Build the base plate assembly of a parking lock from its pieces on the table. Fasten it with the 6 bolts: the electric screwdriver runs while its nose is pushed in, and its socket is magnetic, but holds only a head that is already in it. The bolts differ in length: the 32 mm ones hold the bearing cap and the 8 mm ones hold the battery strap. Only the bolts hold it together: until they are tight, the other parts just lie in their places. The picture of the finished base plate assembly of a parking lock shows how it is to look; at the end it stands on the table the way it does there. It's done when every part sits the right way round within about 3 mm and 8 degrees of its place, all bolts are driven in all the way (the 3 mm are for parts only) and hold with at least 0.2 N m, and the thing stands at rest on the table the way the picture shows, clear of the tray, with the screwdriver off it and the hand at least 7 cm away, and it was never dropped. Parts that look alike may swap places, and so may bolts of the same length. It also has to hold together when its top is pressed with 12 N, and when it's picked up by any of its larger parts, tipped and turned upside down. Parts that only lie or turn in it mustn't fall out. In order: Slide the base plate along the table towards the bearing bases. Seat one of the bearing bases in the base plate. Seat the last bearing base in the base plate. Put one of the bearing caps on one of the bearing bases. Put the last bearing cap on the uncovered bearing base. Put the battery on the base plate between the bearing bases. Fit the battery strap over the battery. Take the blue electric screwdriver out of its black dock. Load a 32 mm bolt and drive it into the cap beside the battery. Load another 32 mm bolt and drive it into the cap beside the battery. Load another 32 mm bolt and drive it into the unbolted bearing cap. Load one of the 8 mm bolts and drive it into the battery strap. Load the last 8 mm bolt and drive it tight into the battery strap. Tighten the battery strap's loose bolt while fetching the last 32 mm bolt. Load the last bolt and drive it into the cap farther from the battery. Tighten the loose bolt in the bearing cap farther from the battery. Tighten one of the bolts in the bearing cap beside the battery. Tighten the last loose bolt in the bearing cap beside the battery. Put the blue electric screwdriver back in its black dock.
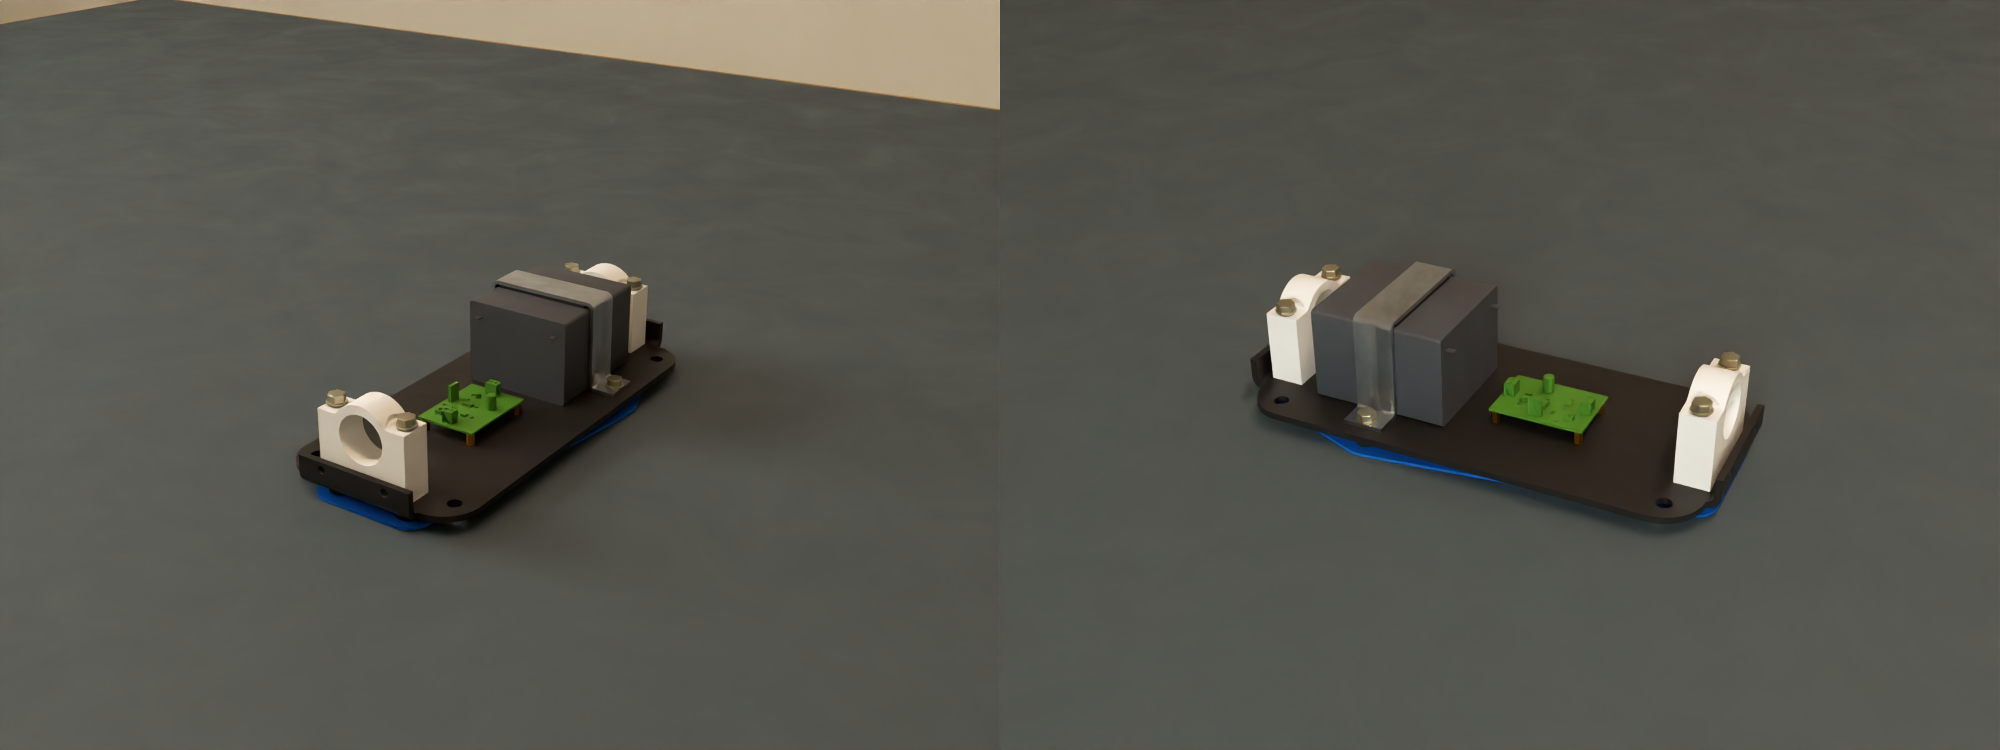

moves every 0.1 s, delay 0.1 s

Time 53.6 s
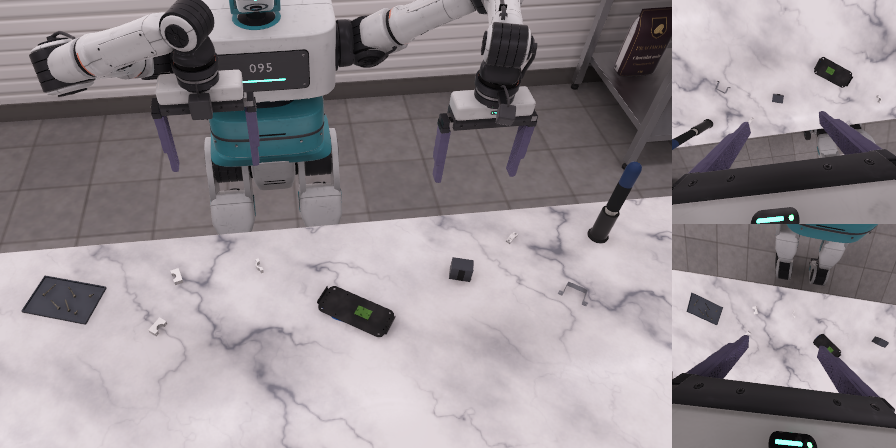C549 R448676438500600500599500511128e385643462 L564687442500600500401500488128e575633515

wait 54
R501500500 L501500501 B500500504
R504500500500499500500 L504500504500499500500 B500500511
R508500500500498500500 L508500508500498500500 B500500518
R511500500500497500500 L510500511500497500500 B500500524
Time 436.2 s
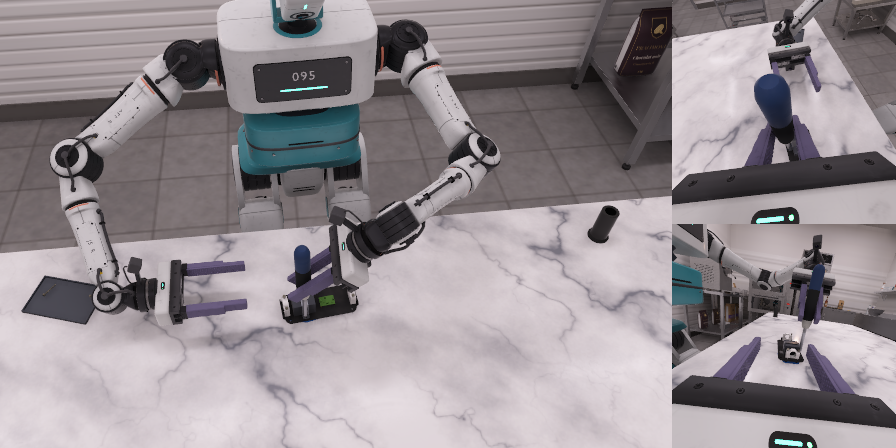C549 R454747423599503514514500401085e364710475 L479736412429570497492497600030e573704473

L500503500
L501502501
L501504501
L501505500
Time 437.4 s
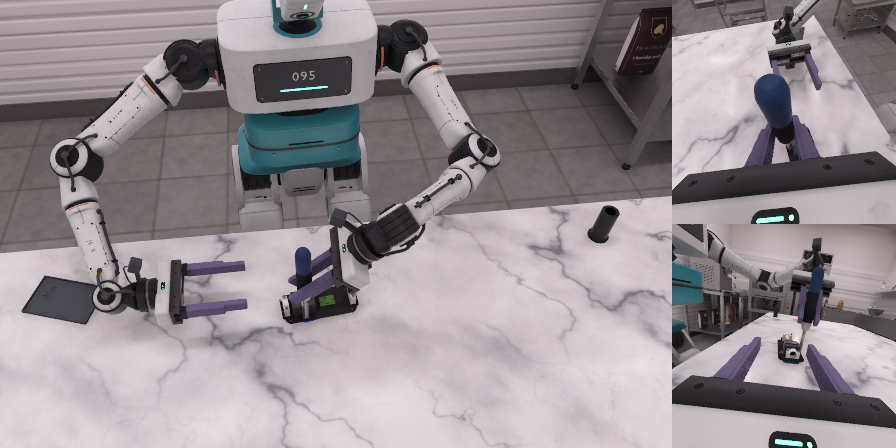C549 R454747423599503514514500401085e364710475 L480738412429570496492497600030e573705473

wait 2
R500500500500500500460
R498500500502500502460 L499503500
R494500501505500504460 L499505500
R484501501510501510500 L499506500
R472504502517502517460 L500505500
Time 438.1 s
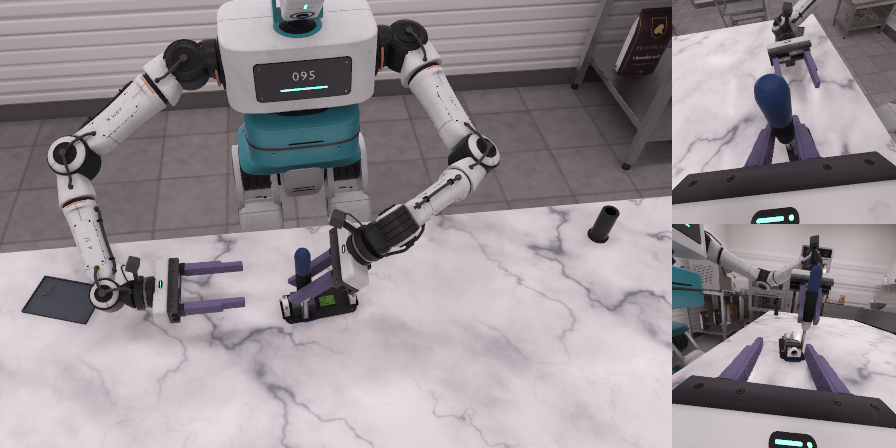C549 R451747424599509514513509401056e362707477 L479739412429570497492497600030e573706473

R464504503523505522460 L500504501
R459505503527507526466
R456504503528510528500
R455504503527514528500 L499504501
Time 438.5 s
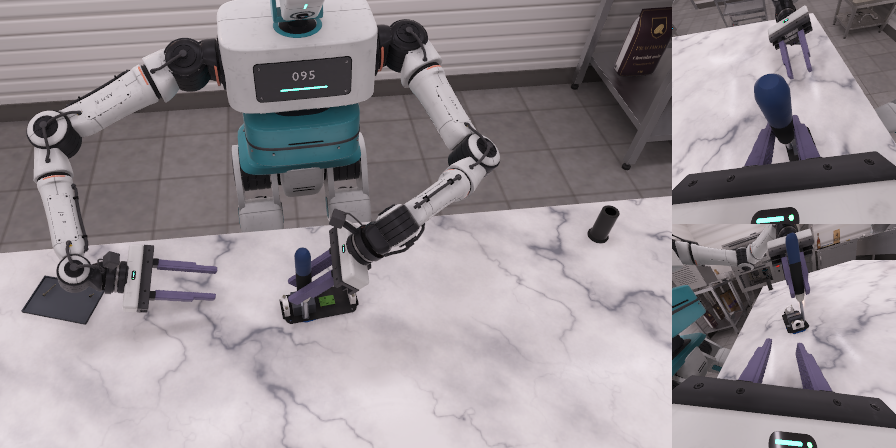C549 R436748425592536513497543410037e355697481 L479739413429570496492497600030e573706473

R455505503526517528500 L498504500
R455505504524519528500 L498504499
R454505504522521528500 L499504499
R454504504521524527500 L500504499
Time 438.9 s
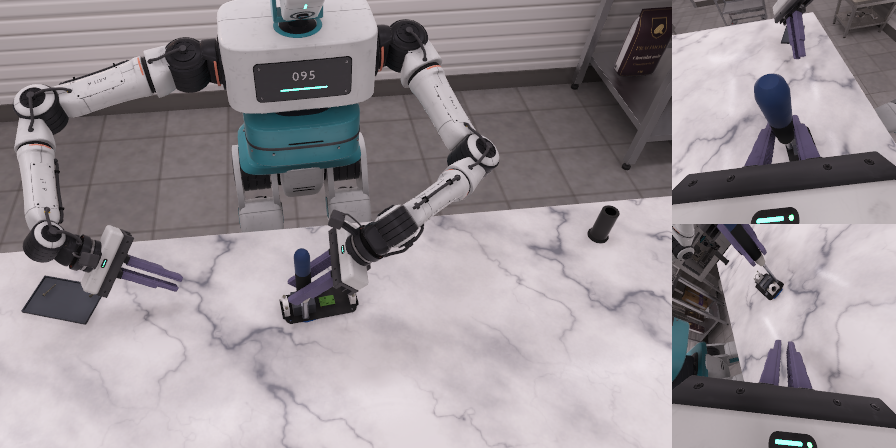C549 R413750427570571510446561442011e349685491 L479739412429570497492497600030e572706473

R455503504518527527500 L500502499
R455504503516528527500 L500499499
R455504503513530526500 L500498500
R456504504510531525500
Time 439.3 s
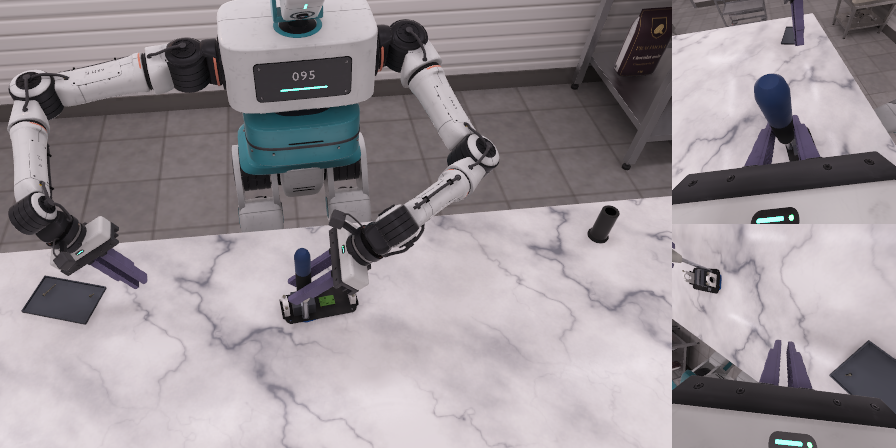C549 R396751428544590506412544482011e347683495 L479738412429570497492497600030e572705473

R457504505507531525500
R457506504504531524500
R463508504502527520500
R473509503500520514500
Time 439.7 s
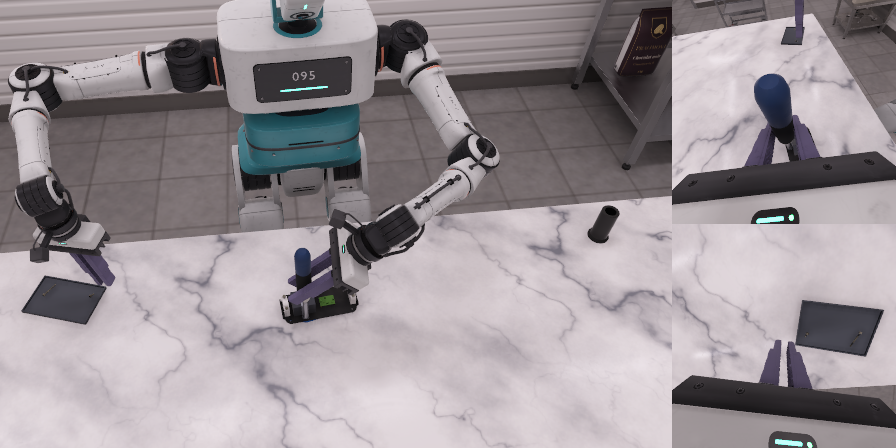C549 R375754430508600501406507533011e345681500 L479738412429570497492497600030e573706473

R484509502500512509500
R492507501500506504500
R497505500500502502500
hold
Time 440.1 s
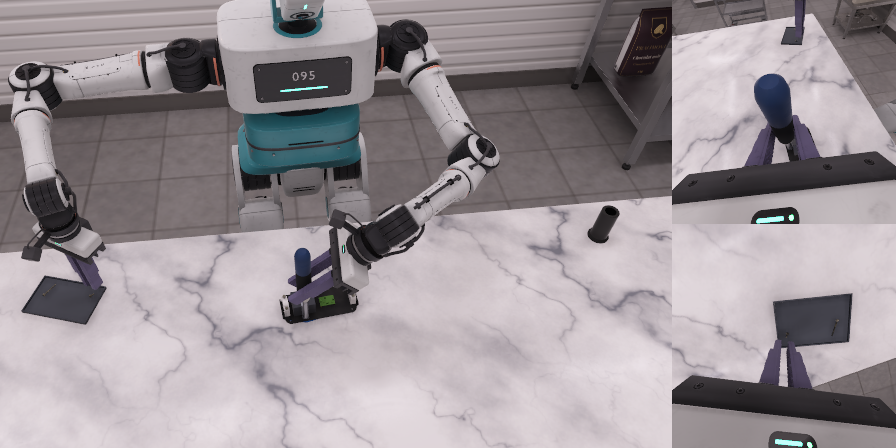C549 R370757431500600500410500544011e345681501 L479738412429570497492497600030e573706473

hold
hold
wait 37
R499501499500502500500
R497503497500506500500
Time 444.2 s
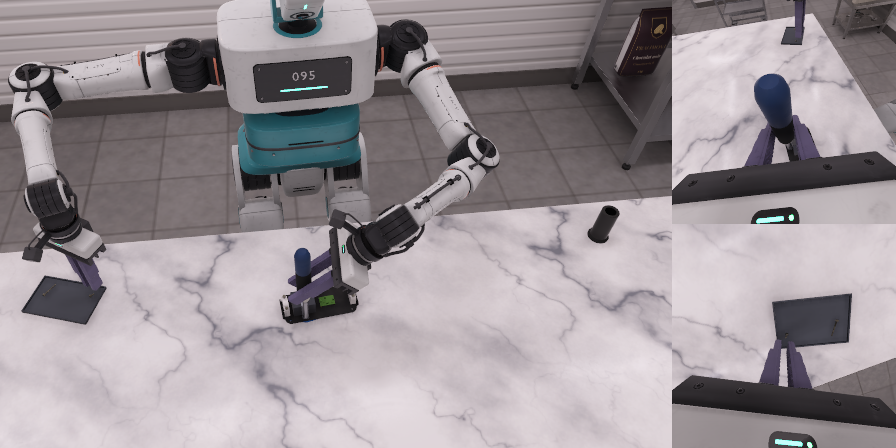C549 R370757431499600500410499544011e345681501 L479738412429570497492497600030e573706473

R495506493500510500500
R492508489500515500500
R492508489500516500500
R493506492500512500500
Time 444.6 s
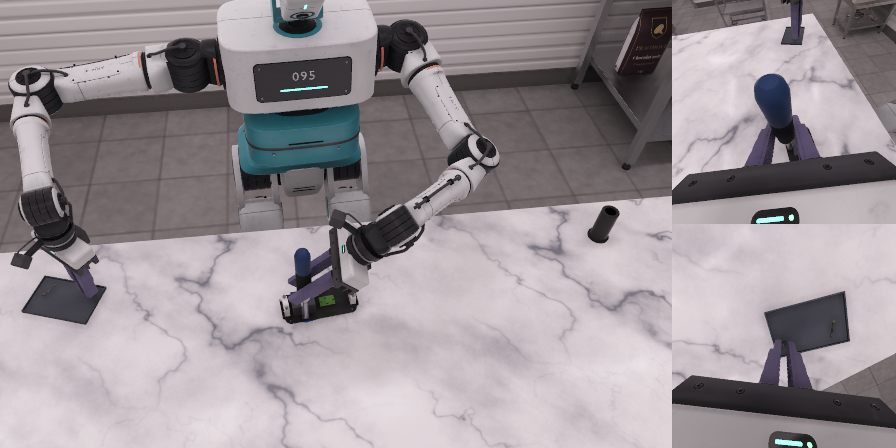C549 R367760427500600501421499562011e346682497 L479738412429570497492497600030e573706473

R496503495500507500500
hold
hold
hold
